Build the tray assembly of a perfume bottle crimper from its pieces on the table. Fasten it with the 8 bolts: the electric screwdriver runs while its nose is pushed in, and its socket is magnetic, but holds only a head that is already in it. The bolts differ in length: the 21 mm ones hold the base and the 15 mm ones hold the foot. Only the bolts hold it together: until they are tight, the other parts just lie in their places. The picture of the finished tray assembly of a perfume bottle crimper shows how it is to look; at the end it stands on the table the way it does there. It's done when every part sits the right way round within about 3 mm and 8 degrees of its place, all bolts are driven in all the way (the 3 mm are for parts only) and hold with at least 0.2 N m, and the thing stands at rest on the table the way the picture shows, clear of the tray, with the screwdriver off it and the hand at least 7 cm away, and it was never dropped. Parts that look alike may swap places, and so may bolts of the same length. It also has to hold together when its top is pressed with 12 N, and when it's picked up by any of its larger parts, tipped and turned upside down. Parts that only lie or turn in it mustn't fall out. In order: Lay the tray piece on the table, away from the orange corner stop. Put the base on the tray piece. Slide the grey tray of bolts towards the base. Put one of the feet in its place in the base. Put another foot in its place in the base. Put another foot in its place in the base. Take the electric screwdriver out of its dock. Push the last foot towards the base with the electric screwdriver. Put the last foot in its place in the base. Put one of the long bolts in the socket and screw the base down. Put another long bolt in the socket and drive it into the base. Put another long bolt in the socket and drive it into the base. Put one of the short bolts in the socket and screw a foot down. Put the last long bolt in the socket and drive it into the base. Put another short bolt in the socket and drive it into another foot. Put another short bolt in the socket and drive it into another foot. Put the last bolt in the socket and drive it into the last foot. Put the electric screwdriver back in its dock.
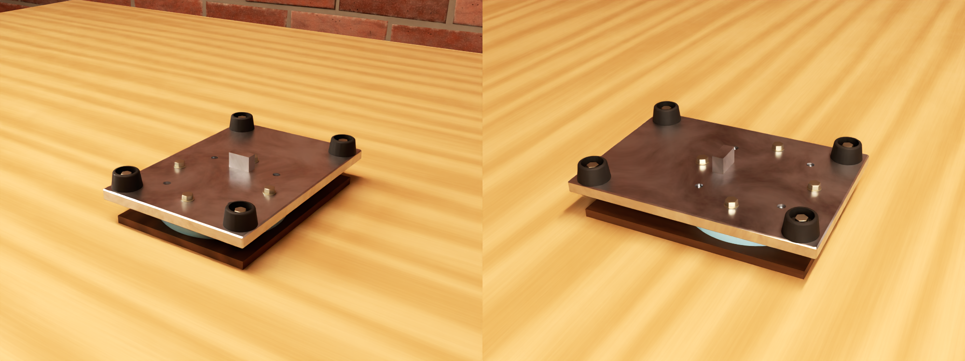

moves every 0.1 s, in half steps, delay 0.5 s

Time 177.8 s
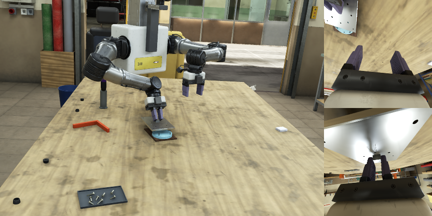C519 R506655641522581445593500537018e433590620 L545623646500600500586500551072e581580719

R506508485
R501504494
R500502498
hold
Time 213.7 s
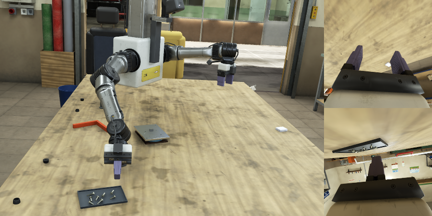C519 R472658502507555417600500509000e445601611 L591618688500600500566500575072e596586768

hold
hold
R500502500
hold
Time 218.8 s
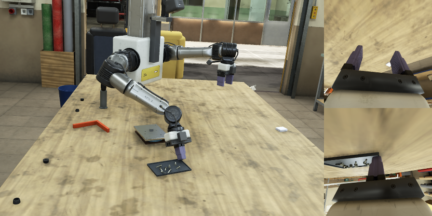C519 R533666562524584452587503549000e453594610 L591618686500600500566500575072e596586768

R537524581512486503500
R535524583513488505500
R533524582513488505500
R532524586513488505500
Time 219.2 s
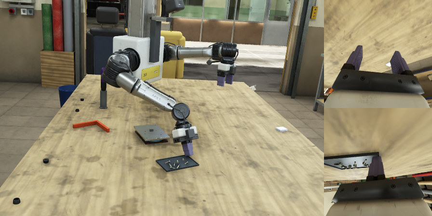C519 R541666573524588460583502555000e458594611 L591618687500600500566500575072e596586768

R528524587511488505500
R526524587511488507500
R524524586513488507500
R522524588513486507500
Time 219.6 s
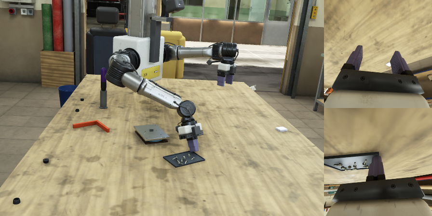C519 R547666585524591466578502562000e463593611 L591618686500600500566500575072e596586768

R521524590513486505500
R517524589511488507500
R515522588511488507500
R513522588509488504500
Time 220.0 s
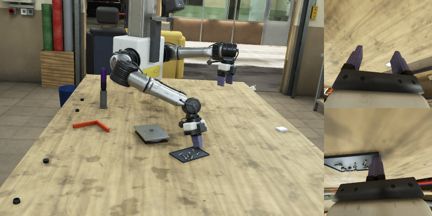C519 R552666597522594472573503568000e467593612 L591618687500600500566500575072e596586768

R511522587508488502500
R507524586506488501500
R505524588506488501500
R505524590506486501500
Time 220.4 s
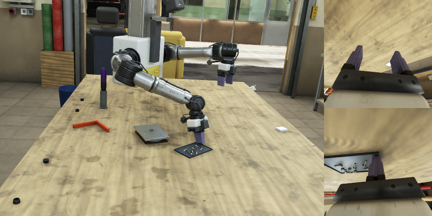C519 R556667610519596479567503574000e472593613 L591618686500600500566500575072e596586768

R504524592504486501500
R503522589504488499500
R503522589506486500500
R503522589506486501500
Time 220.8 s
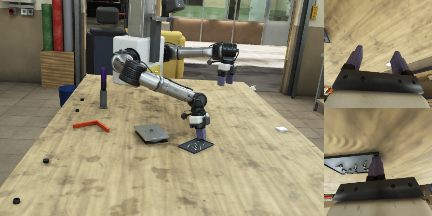C519 R558667622519596482561502579000e476593613 L591618686500600500566500575072e596586768

R503522589504486501500
R503522589504486501500
R503522589506486501500
R503522587506484501500
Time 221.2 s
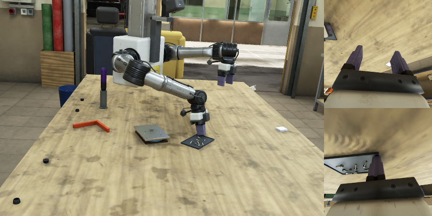C519 R559667635521596484554502584000e480593615 L591618687500600500566500575072e596586768

R502520585506484500500
R502520577506486500500
R500520566504490499500
R499520553504492499500
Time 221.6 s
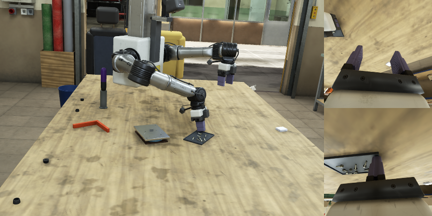C519 R560667648522597486545503589000e486593617 L591618686500600500566500575072e596586768

R498520543
R498518533
R497520528504498501500
hold
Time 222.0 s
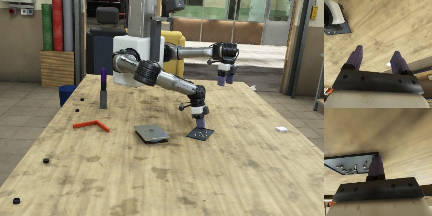C519 R561667660523597488537502593000e492593619 L591618687500600500566500575072e596586768

hold
hold
hold
hold
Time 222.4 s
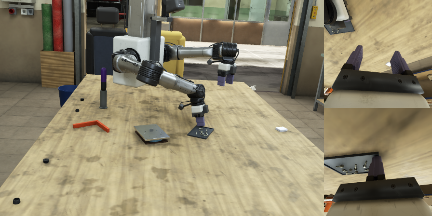C519 R562667663523597489535503594000e493593620 L591618686500600500566500575072e596586768

hold
Re432794516
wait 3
R488522491
hold
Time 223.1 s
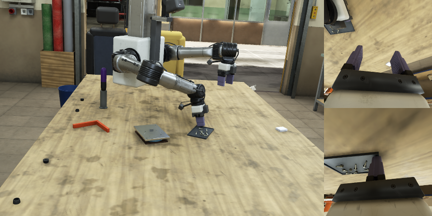C519 R562667664523597489532503595000e493600619 L591618686500600499566500575072e596586768

hold
hold
hold
hold
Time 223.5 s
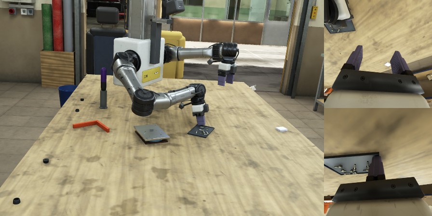C519 R563667667523597491533501594000e486629621 L592618689500600500566500575072e595587768

hold
hold
hold
hold
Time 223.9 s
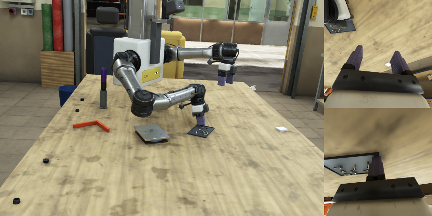C519 R563667667524597492534499594000e486629621 L592618688500600500566500575072e595587768

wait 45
R487518486
R483512469493500504500
R481498454488502507500
R481478454
R490450475
R501436496
R505440505
R503456505
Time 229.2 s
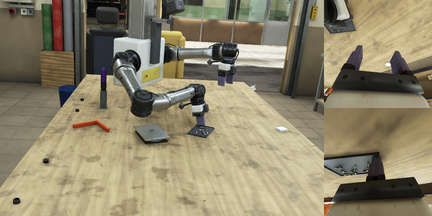C519 R562666666523597491534501594000e484628620 L592618689501600500566499575072e595587768

R498474500
hold
R500498500
hold
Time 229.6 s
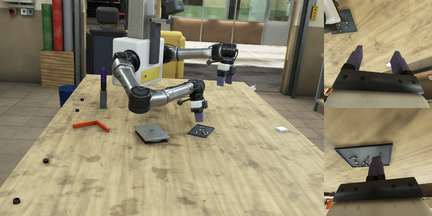C519 R560657660521597487535505594000e484622619 L591618688500600500567500575072e595587768

hold
hold
L500500500
R500494500 L500492500
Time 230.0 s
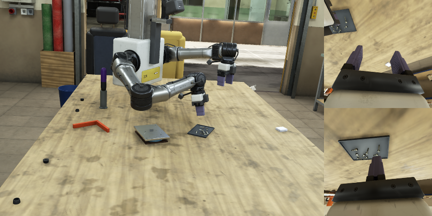C519 R560652661521597487535505594000e485621618 L591618688500600500566500575072e595587768

R500482500e500480500 L500480500e500480500
R500468500e498464500 L500468500e500466500
R500458498e498454500 L502458500e502456500
R500450500e500450500 L502452500e500450500
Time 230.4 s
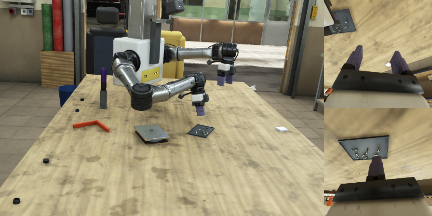C519 R560652661521597487535505594000e485621618 L591618688500600500566500575072e595587768

R500440500e500440500 L500442500e500440500
R500434500e500434502 L500434500e500434500
R500430500e498428501 L500428498e502428500
R500428500e497426503 L500428498e502426499
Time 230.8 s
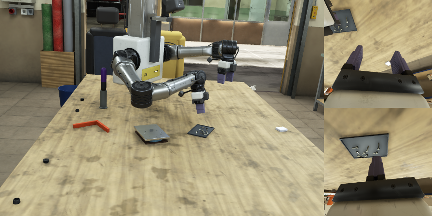C519 R560647661521597487535505594000e485614618 L591613688500600500566500575072e595581768

R500428500e497426505 L500430500e506428500
R500432500e496430507 L500432500e508430500
R500436500e494436509 L500436500e511434499
R500442500e494442509 L500442500e513440499
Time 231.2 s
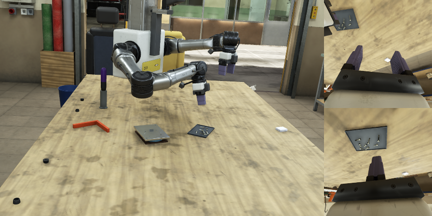C519 R560633661521597487535505594000e485601618 L591600688500600500566500575072e595567768

R500452500e493450511 L500452500e515448499
R500464500e493460511 L500462500e515458499
R500474500e493472511 L500474500e515470499
R502486500e493484511 L500486500e515484499
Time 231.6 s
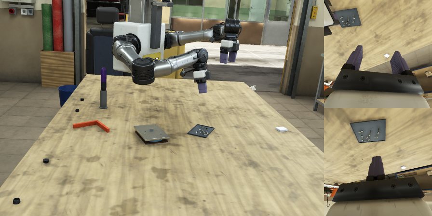C519 R560618661521597487535505594000e486586617 L591585688500600500566500575072e594552768

hold
hold
hold
hold
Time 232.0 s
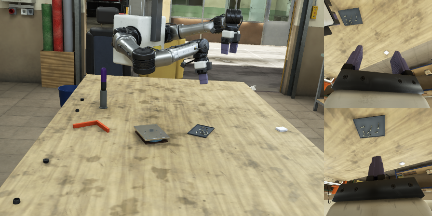C519 R560609661521597487535505594000e486577617 L591575688500600500566500575072e594544768

R500498500
hold
B499499500
B496497501
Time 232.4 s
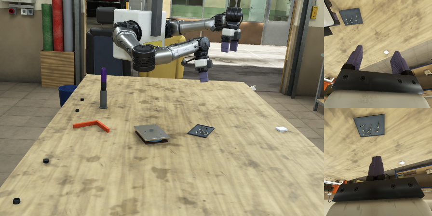C519 R560608661521597487535505594000e485577618 L591574688500600500566500575072e595543768

B490494502
B484490503
B478486504
B472483506
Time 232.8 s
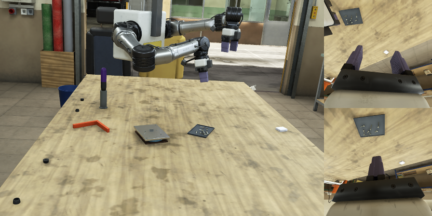C519 R560608661521597487535505594000e485577618 L591574688500600500566500575072e594543768

B467480507
B462477508
B457474508
B453472509
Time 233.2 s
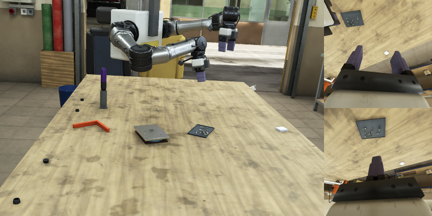C519 R554608661521597487534505594000e479577617 L585574688500600500566500575072e587543769

B449470510
B445469511
B441468511
B439466512
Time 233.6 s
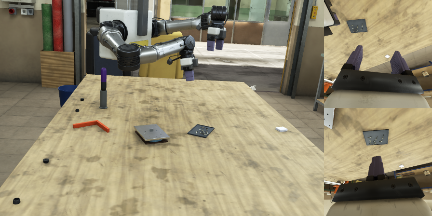C519 R537608662521597488532505595000e464577617 L568574690500600500564500577072e569543771

B437465512
B435466512
B434466513
B433466513
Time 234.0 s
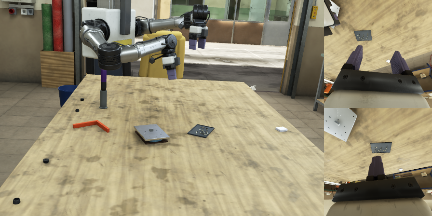C519 R514608664522597488529505596000e442577617 L544574693500600500562500579072e542543774

B433467513
B434468512
B435469512
B437471512
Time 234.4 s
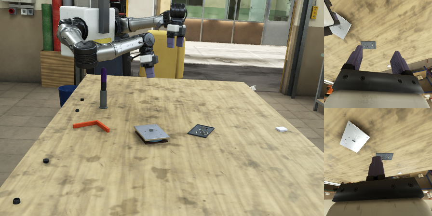C519 R486608667522597489525505597000e416577616 L515574697500600500559500581072e510543777

B439473512
B442475511
B446477510
B450479509
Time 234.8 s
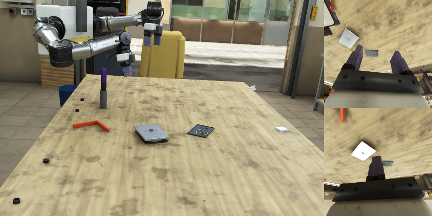C519 R458608669522597490522505597000e390577616 L486574700500600500556500583072e478543780

B454481508
B459483507
B465486507
B470489506
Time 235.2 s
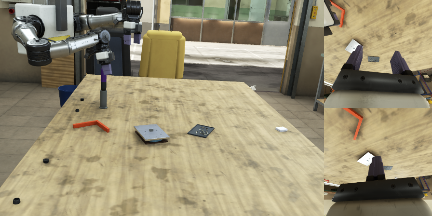C519 R433608671523597491519505598000e368577616 L460574703500600500553500585072e450543783

B476491504
B482493503
B489496502
B495498501
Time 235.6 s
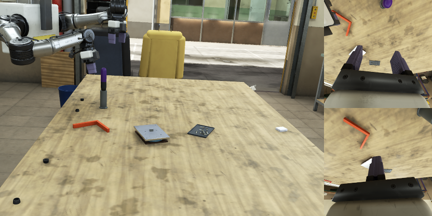C519 R416608672523597491516505599000e351577616 L442574705500600500551500586072e430543785

hold
hold
hold
hold
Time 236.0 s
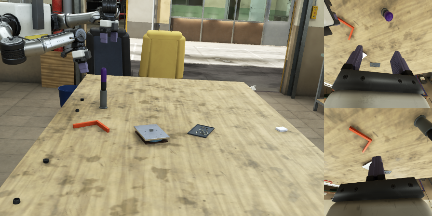C519 R408608673523597491515505599000e344577617 L434574706500600500550500586072e421543786

hold
hold
hold
hold
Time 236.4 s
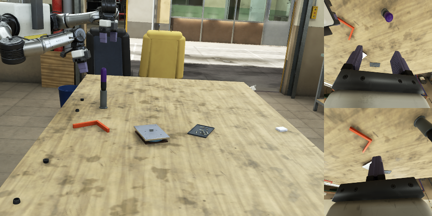C519 R408608673523597492515505599000e344577616 L434574706500600500550500587072e421543786

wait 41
L500500500500500500503
L495506505500502500500
L489512510500504500491
L478526521500506500500
L467540533500510500479
L456552545500512500500
L449558549500514500482
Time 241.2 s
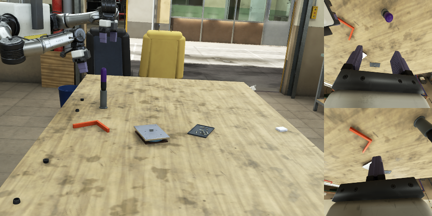C519 R408608673523597492515505599000e344577616 L434574706500600500550500586072e421543786

L446564551500516502500
L446568551501516502494
L449572549502516500500e503534546
Re500500500 L452574546500518500500
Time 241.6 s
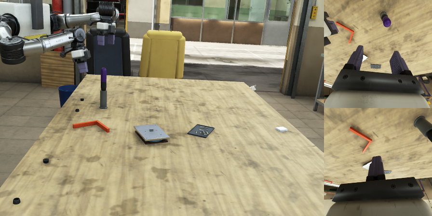C519 R408608673523597492515505599000e344577616 L428581712501600500555500583060e423548794

L454576542500518502500
L457578539500516502500
L462586536502516500500
L463584534500516500503
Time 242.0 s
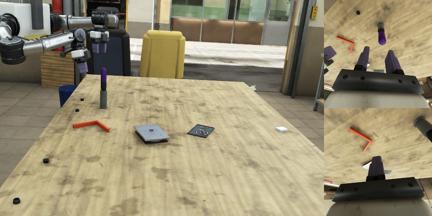C519 R408608673523597492515505599000e344577616 L417594722500600500564500577041e425556805

L465586533500516500500
L467588533500516500500
L467588533500516500496
L467588533500516500500
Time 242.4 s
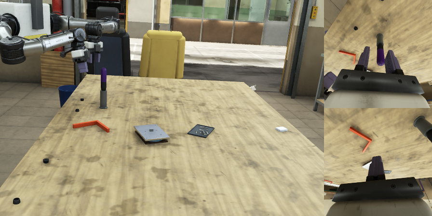C519 R408608673523597492515505599000e344577616 L407611731500600500573500568041e425565812

L467588533500516500500
L468588531500516500500
L469580527500514500500
L473568524500512500500
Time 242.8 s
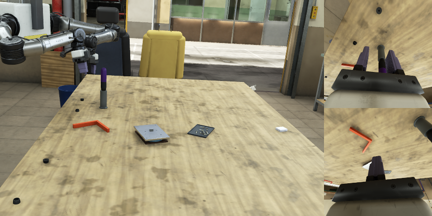C519 R408608673523597492515505599000e344577616 L400630738500600500581500559044e423576817

L484550515500508500500
L494534507e496512499
L500516500
hold
